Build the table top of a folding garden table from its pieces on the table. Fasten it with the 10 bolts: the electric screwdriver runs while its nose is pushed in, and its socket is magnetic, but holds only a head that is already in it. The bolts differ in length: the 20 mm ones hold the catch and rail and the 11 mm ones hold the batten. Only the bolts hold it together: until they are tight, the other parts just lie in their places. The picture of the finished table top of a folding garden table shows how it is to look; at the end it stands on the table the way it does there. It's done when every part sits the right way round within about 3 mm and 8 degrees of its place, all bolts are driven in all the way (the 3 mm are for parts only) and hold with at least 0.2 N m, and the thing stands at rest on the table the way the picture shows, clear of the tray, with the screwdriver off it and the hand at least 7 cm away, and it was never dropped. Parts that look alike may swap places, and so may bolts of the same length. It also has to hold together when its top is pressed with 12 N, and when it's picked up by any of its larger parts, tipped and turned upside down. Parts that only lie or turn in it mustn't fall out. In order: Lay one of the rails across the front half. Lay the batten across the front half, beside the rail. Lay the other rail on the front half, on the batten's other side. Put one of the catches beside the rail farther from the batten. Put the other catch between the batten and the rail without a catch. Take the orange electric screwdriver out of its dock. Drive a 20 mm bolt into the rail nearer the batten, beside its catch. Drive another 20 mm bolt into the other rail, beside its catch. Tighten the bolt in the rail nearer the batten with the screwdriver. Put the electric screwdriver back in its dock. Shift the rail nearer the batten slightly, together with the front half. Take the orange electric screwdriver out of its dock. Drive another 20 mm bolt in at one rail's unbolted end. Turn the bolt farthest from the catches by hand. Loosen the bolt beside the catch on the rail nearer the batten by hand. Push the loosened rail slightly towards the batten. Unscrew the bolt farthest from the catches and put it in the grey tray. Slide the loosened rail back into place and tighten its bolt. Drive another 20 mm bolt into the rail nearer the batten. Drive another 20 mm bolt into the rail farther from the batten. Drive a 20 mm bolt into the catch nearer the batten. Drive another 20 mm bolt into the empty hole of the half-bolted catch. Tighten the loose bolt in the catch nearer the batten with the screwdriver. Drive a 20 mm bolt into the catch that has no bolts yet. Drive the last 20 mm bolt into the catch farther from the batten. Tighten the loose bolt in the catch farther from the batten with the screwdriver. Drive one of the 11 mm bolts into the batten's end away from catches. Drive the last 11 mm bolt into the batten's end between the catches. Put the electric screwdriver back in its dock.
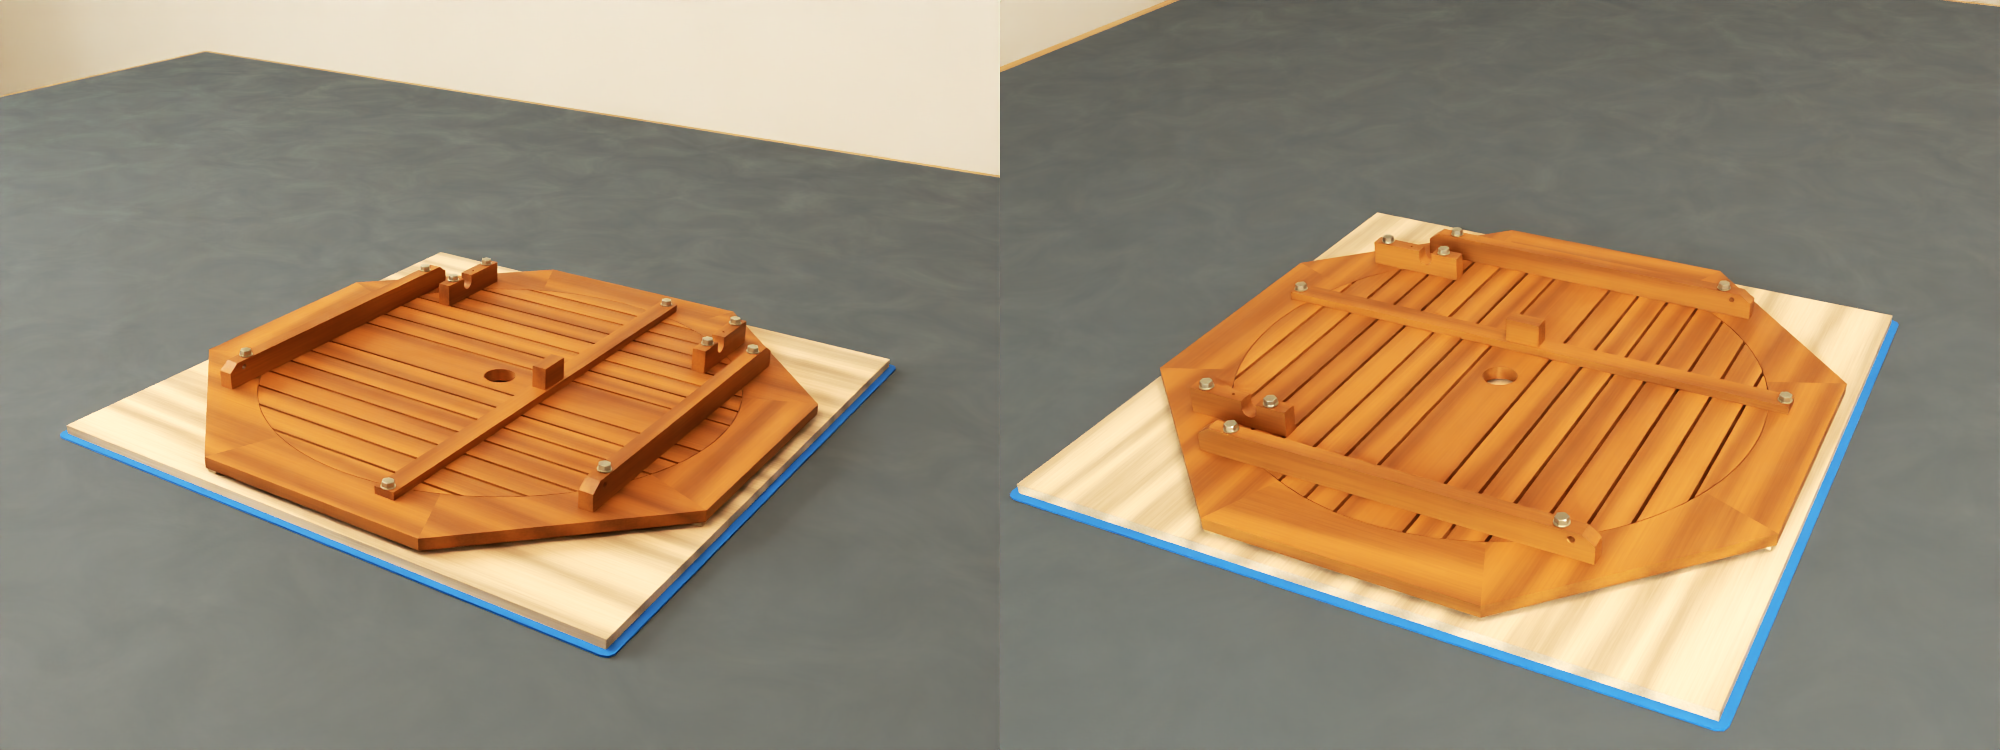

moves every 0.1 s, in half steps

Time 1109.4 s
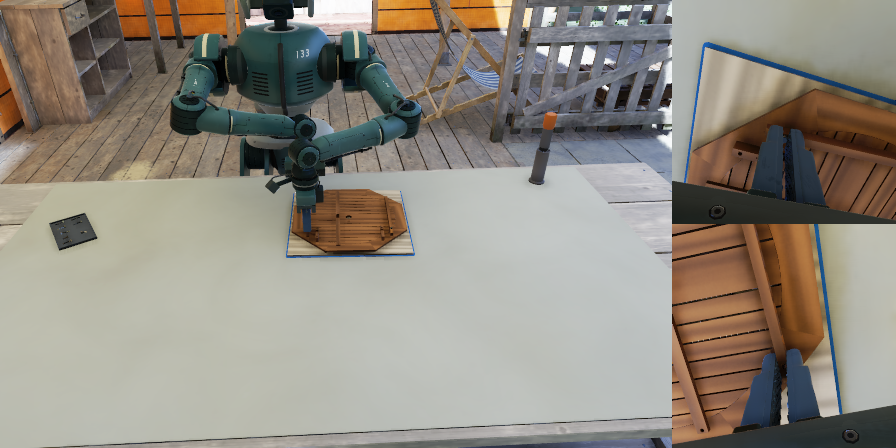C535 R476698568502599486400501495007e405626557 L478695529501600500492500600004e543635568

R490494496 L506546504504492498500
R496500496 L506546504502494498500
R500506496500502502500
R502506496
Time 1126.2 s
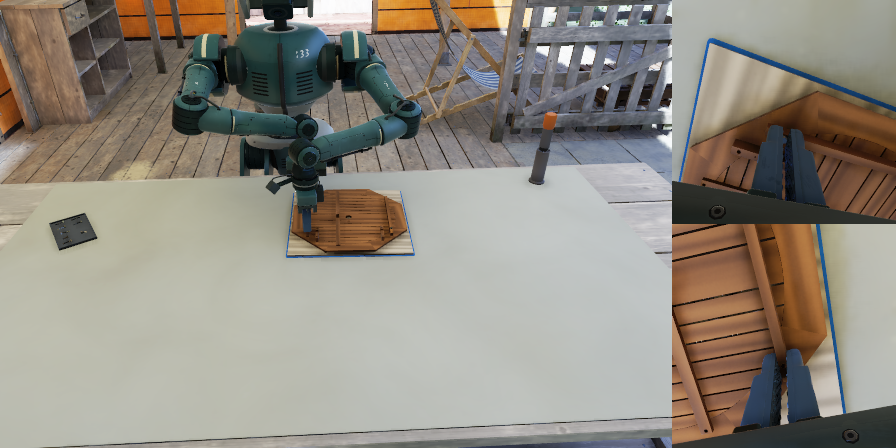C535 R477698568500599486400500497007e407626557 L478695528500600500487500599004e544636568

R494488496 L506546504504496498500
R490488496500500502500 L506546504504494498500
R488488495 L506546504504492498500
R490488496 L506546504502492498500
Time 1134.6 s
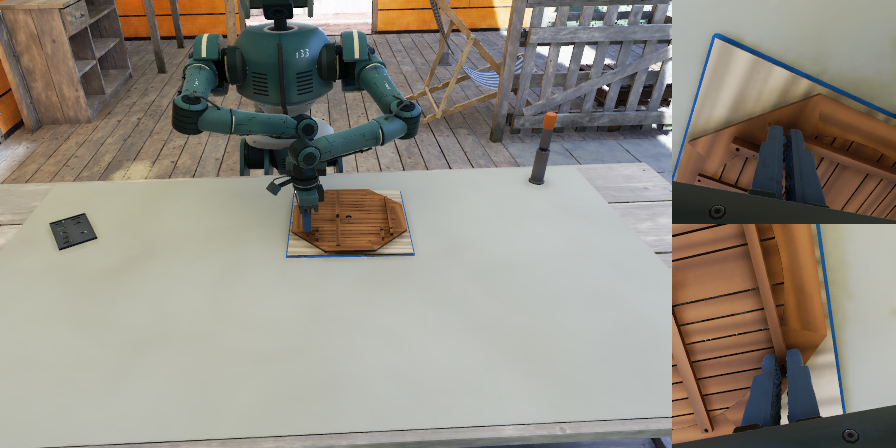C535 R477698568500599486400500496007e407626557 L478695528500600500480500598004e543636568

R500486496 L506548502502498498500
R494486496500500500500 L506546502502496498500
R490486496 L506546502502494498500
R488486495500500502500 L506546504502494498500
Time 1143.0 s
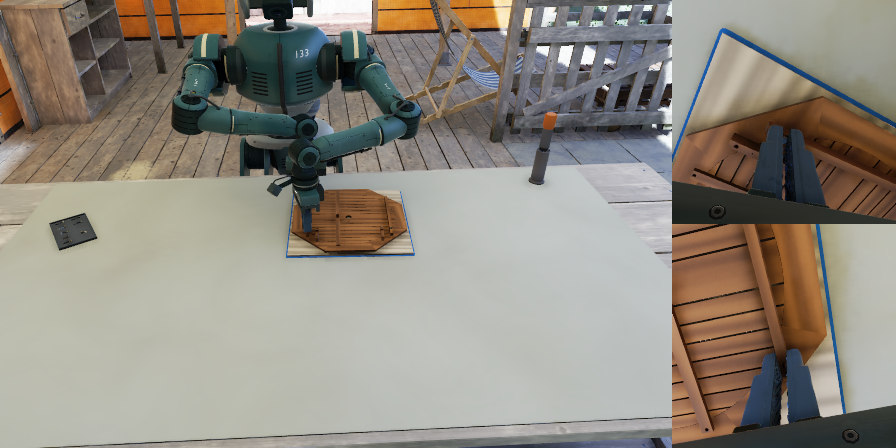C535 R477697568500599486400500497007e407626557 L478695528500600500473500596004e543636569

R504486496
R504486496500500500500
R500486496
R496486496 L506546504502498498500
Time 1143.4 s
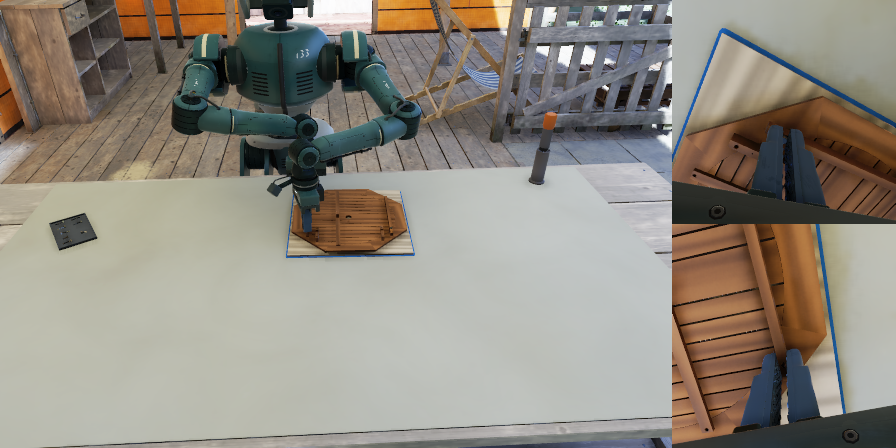C535 R477697568501599487400500497007e407626557 L478695528500600500472500596004e543636568

R490488496500500502500 L506546504502494498500
R488488495 L506546504502492498500
R490488496 L506546504504492498500
R492488496 L506546504504494498500
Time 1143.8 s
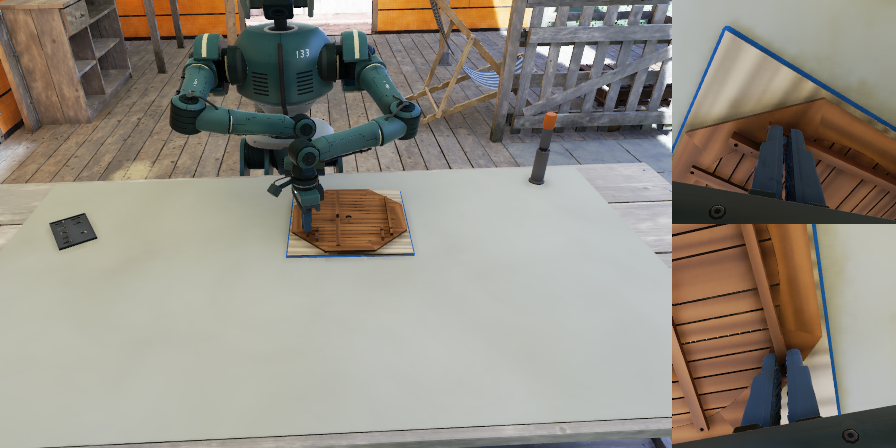C535 R476697568501599487400500495007e405626557 L478695528500600500469500595004e543636568

L508546504502494498500
hold
hold
hold
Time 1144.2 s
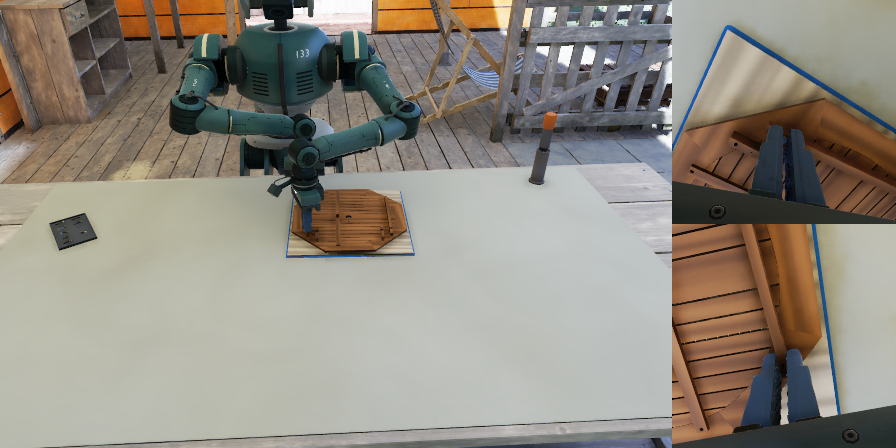C535 R476697568501599487400500495007e405626557 L478695528500600500468500595004e543636568

hold
hold
hold
hold
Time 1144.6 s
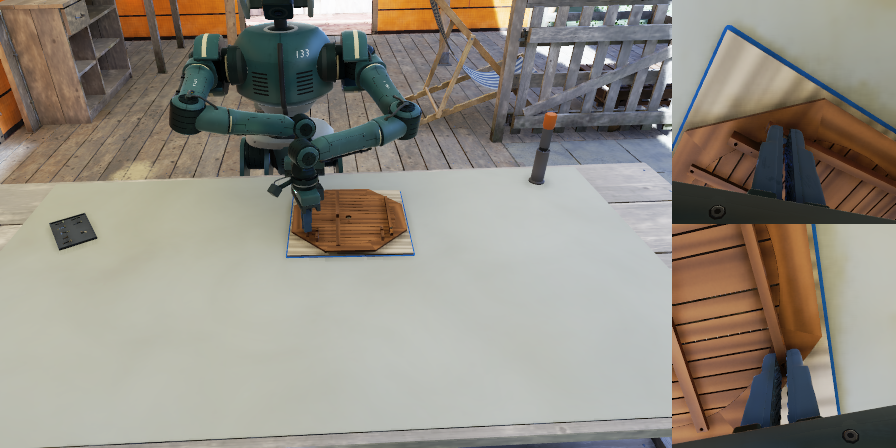C535 R476697568501599487400500495007e405626557 L478695528500600500468500595004e543636568

hold
hold
L506548504
hold
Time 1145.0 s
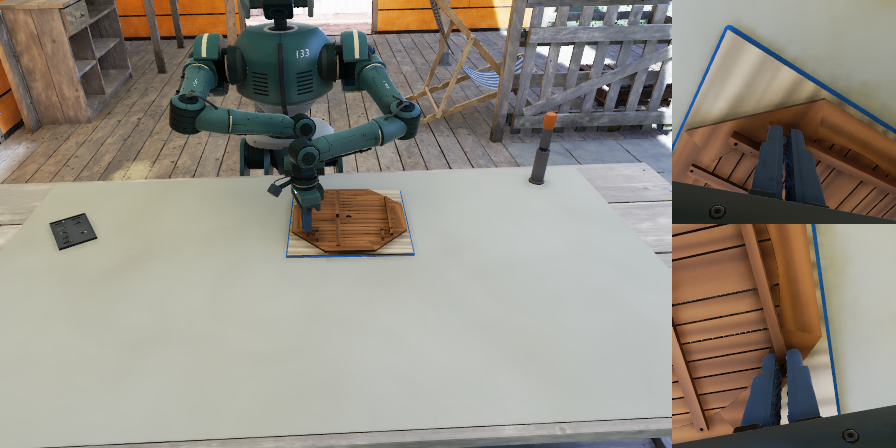C535 R476697568501599487400500495007e405626557 L478695528500600500467500595004e543636568

hold
R496496498498502502500
R502502498
R504502498500502500500
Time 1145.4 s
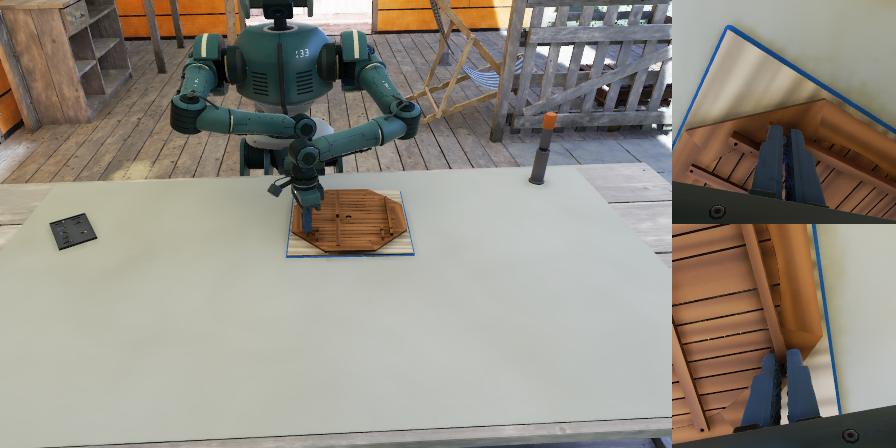C535 R476697568500599486400500496007e406626557 L478695528500600500467500594004e543636569

hold
hold
hold
R500502498
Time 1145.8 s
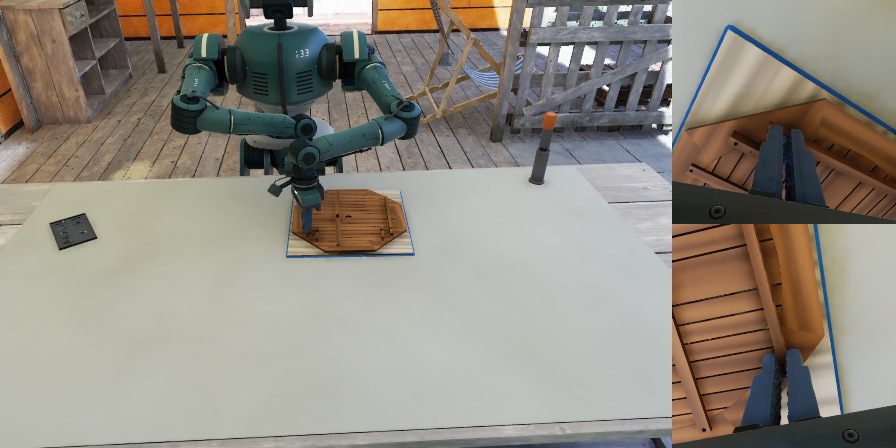C535 R476697568501599486400500496007e406626557 L478695528500600500467500594004e543636569

hold
hold
hold
hold
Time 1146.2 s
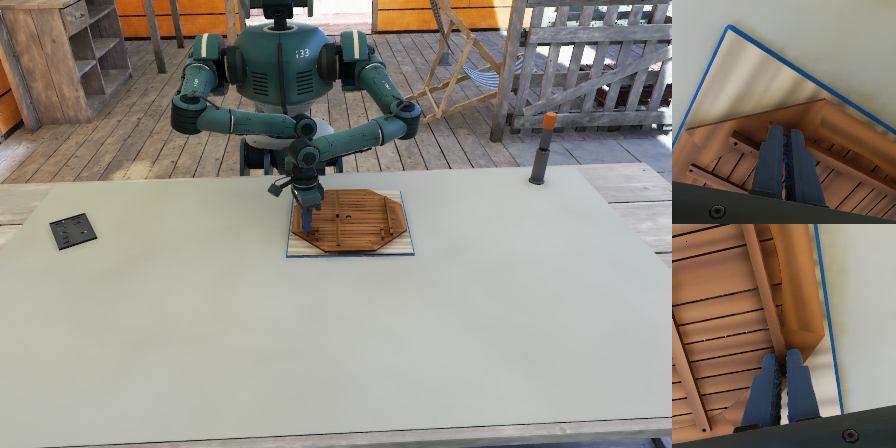C535 R476697568501599486400500496007e406626557 L478695528500600500467501594004e543636569

hold
hold
hold
hold
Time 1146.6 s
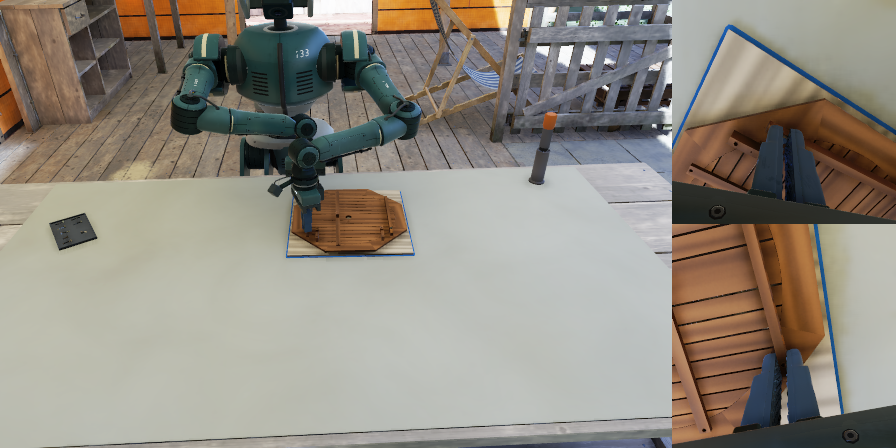C535 R476698568501599486400500496007e406626557 L478695528500600500467501594004e543636569

hold
hold
hold
hold
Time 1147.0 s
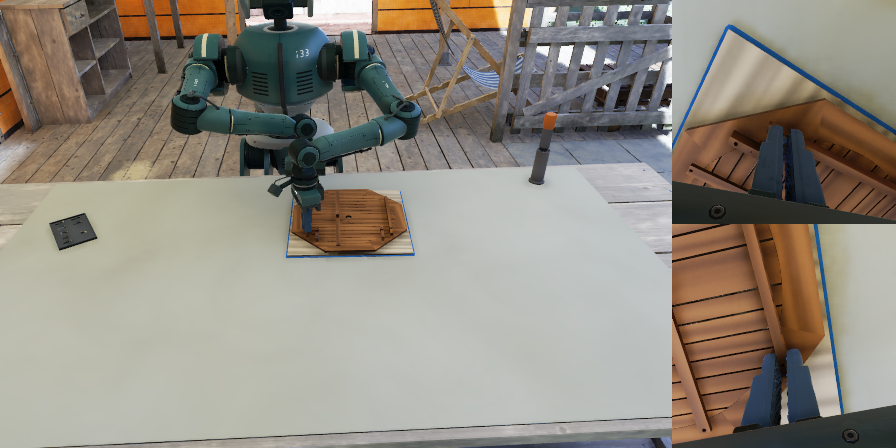C535 R476698568501599486400500496007e406626557 L478695528500600500467500594004e543636569

hold
hold
hold
hold
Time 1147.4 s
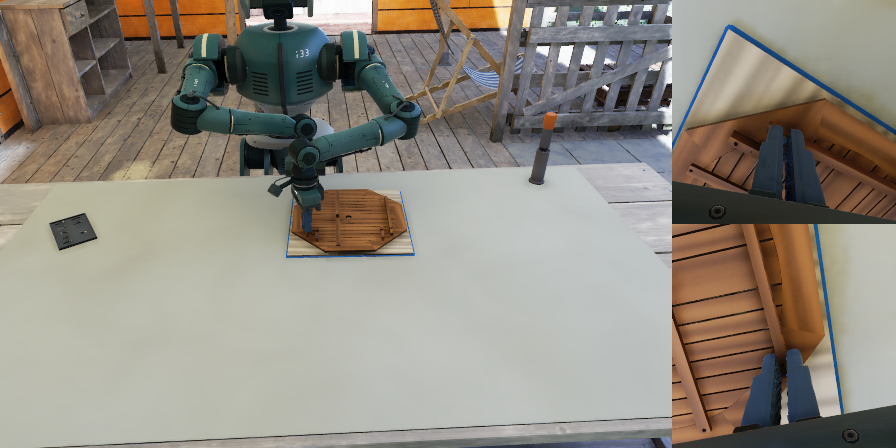C535 R476698568501599486400500496007e406626557 L478695528500600500467500594004e543636569

hold
hold
hold
hold
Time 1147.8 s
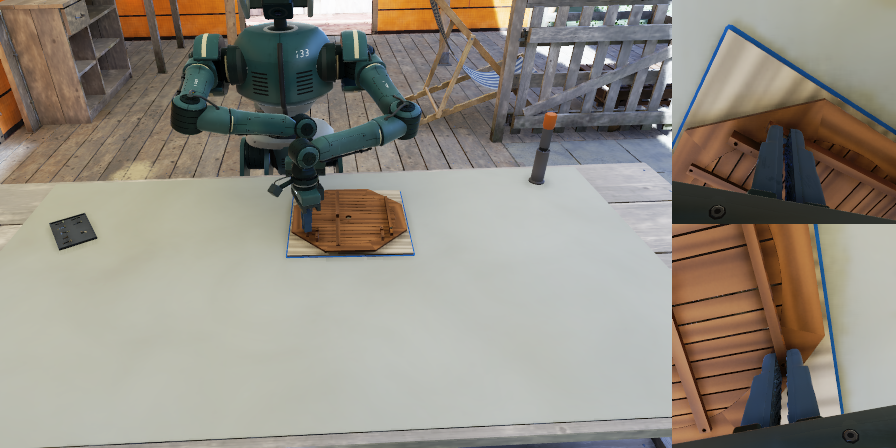C535 R476698568501599486400500496007e406626557 L478695528500600500467500594004e543636569

hold
hold
hold
hold
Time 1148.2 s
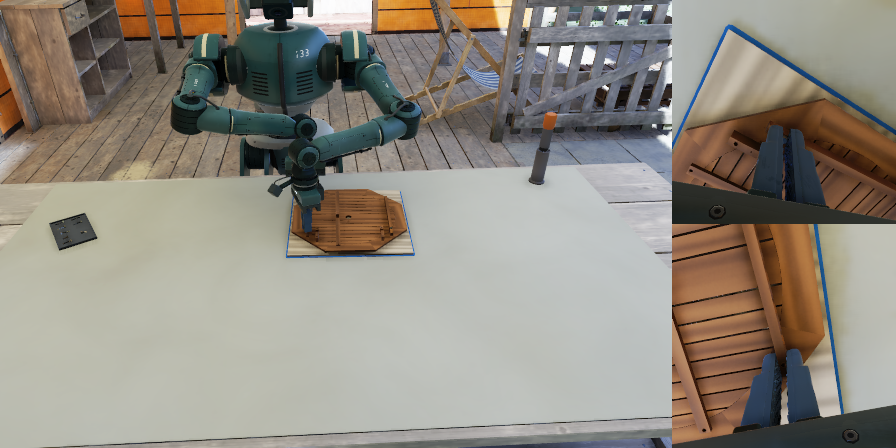C535 R476698568501599486400500496007e406626557 L478695528500600500467500594004e543636569

hold
hold
hold
hold
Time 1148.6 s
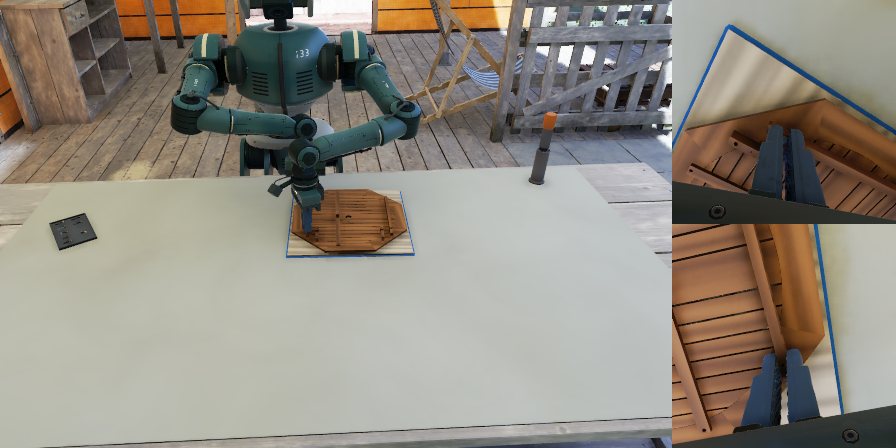C535 R476697568501599486400500496007e406626557 L478695528500600500467500594004e543636569

hold
hold
hold
hold
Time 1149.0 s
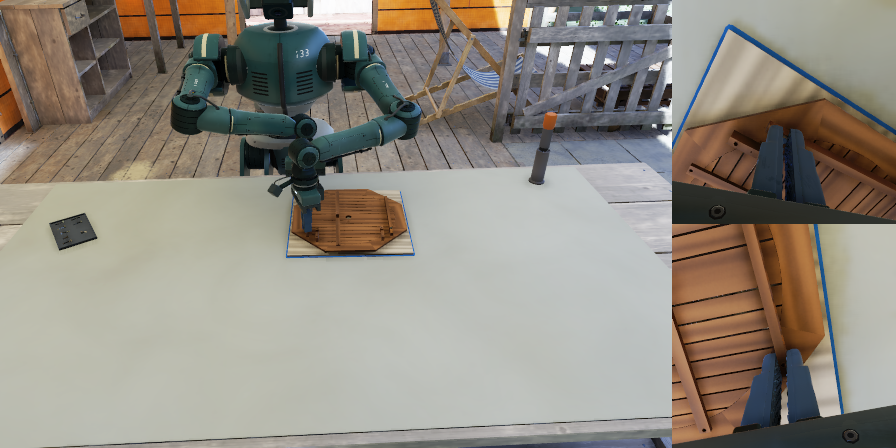C535 R476697568501599486400500496007e406626557 L478695528500600500467500594004e543636569

hold
hold
hold
hold
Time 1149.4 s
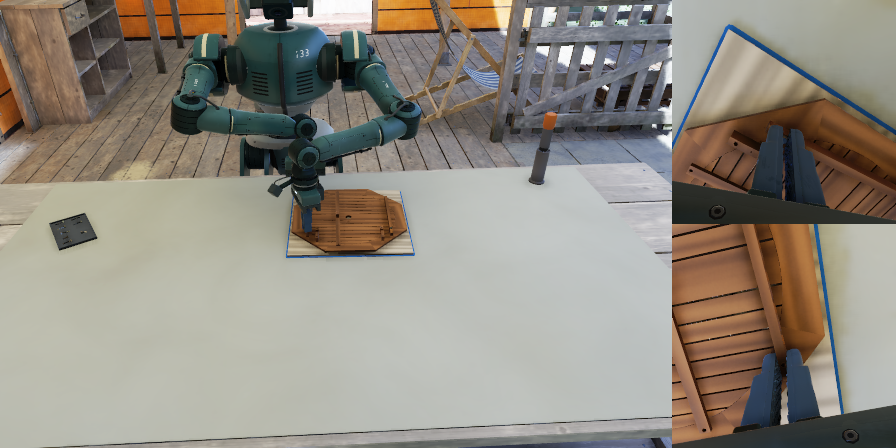C535 R476697568501599486400500496007e406626557 L478695528500600500467500594004e543636569

hold
hold
hold
hold
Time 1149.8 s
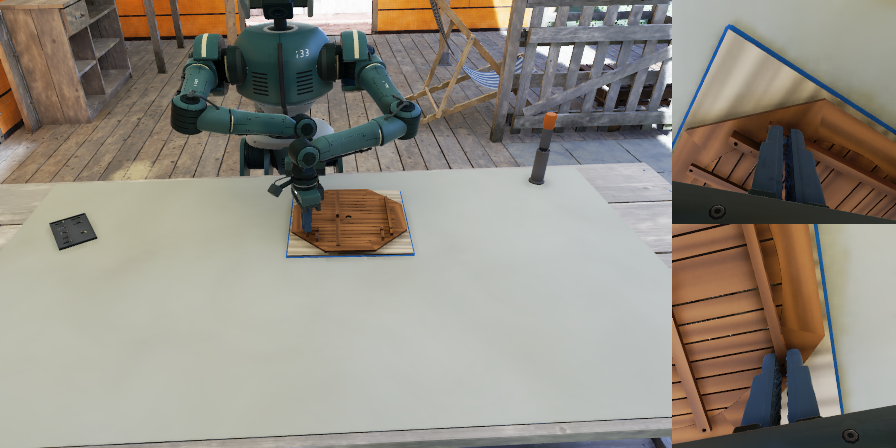C535 R476697568501599486400500496007e406626557 L478695528500600500467500594004e543636569

hold
hold
hold
hold
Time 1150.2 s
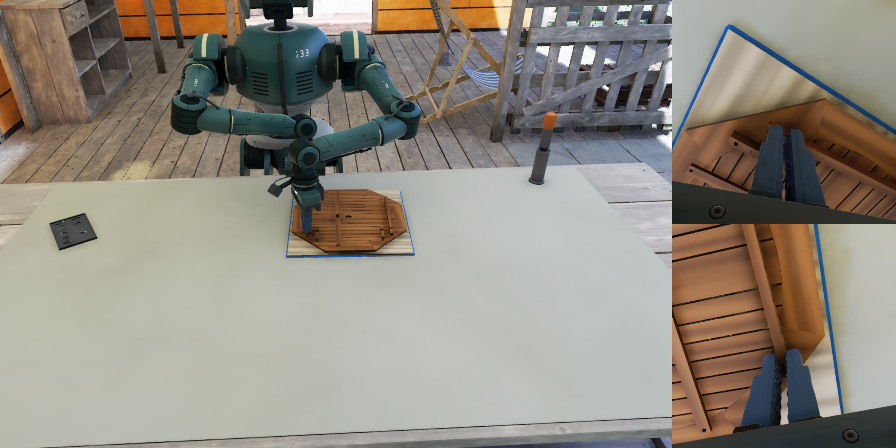C535 R476697568501599486400500496007e406626557 L478695528500600500467500594004e543636569

hold
hold
hold
L506546504504494498500
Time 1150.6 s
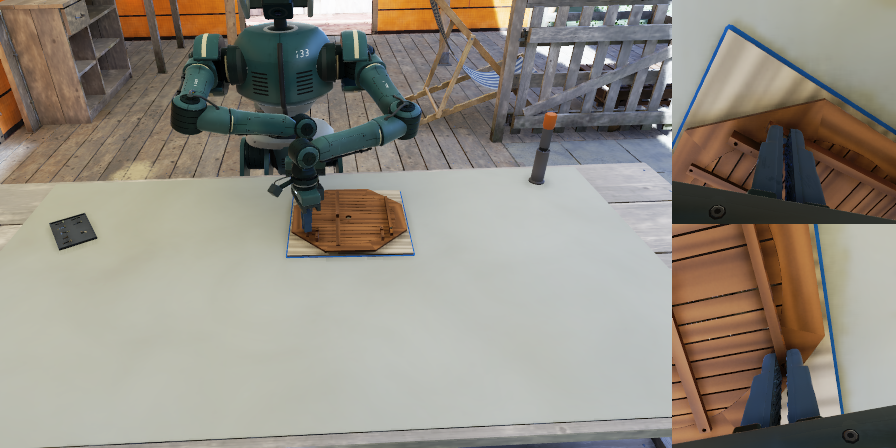C535 R476697568501599486400500496007e406626557 L478695528500600500466500594004e543636569

L506544504504486498500
L506544504504480498500
L506542504504480498500
L506542504504480500500
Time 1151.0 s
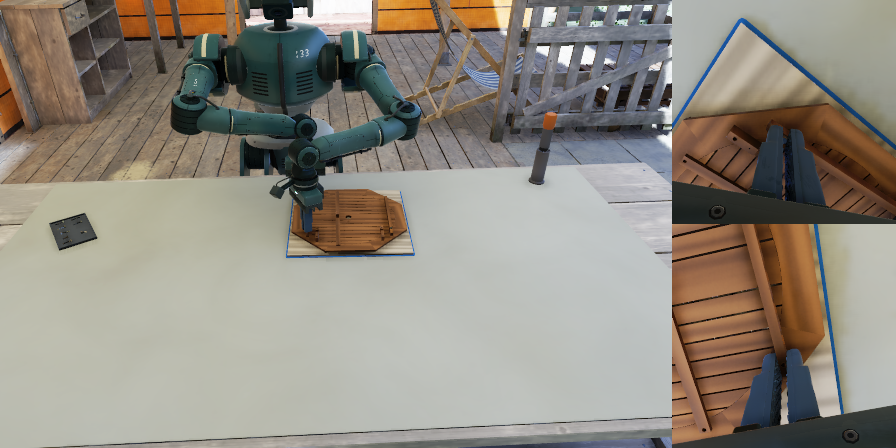C535 R476697568501599486400500496007e406626557 L478695528500600500454500589004e543637569

L506544504504480500500
L506544504504480498500
L506542504504482498500
L506542506504488498500
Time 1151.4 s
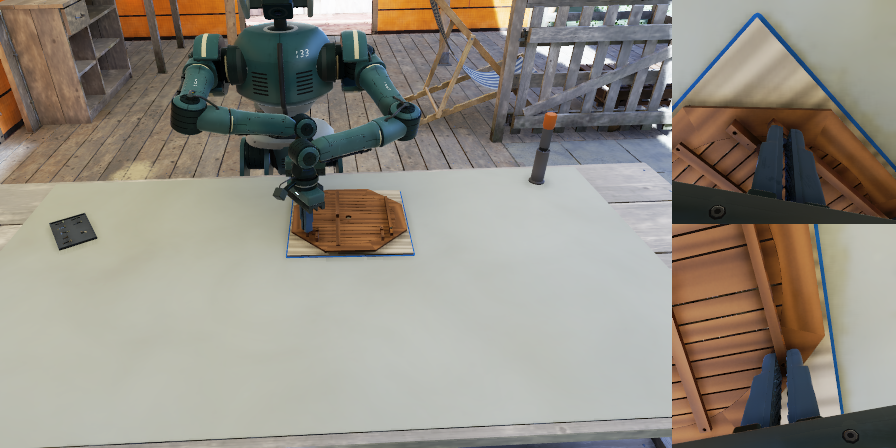C535 R476697568501599486400500496007e406626557 L479695528500600500443500582004e543637569

L506544506
hold
hold
hold
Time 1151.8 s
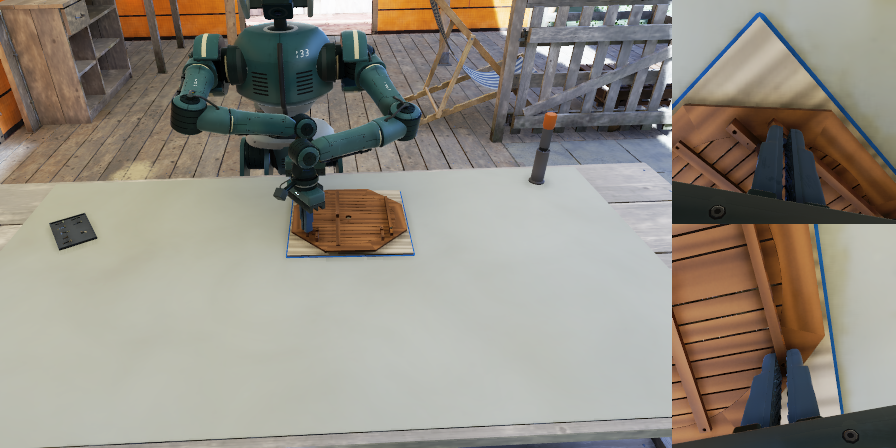C535 R476697568501599486400500496007e406626557 L479695528500600500442500582004e543637569

hold
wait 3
L506544506504498498500
L506540506504488498500
L506534506504474498500
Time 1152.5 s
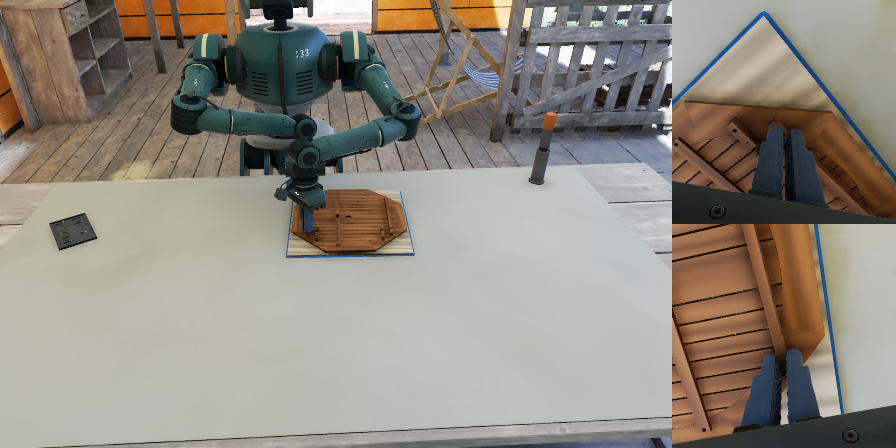C535 R476697568501599486400500496007e406626557 L479695528500600500437500578004e543637569

L506532506504464498500
L506530506504462498500
L506528506504474498500
hold
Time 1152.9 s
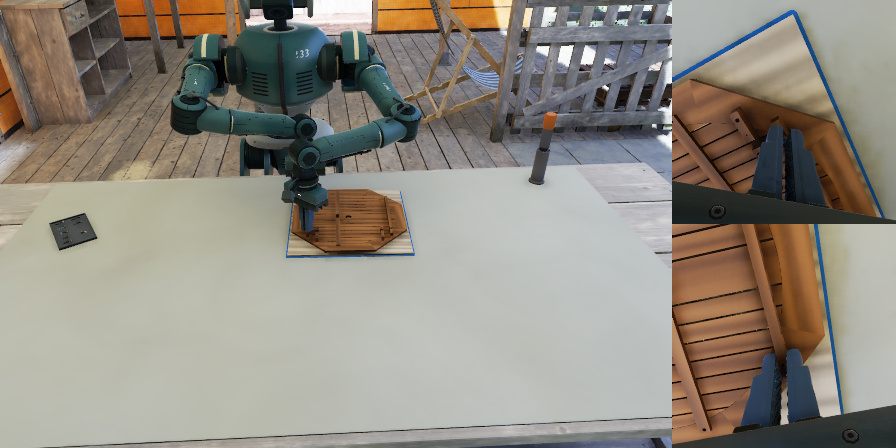C535 R476697568501599486400500496007e406626557 L479695528499600501422499563004e543638569

L506528506502496498500
hold
hold
L506528506504500498500
